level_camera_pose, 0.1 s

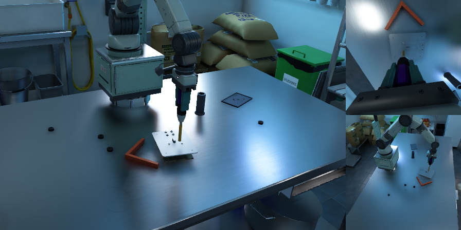R 63 548 1131, 0 100 0, -42 0 91, 32. Camera 749, 3 46 89, 100 -6 0
R516637533500600500458500591032

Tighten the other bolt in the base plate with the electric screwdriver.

R511635529500600500458500591000
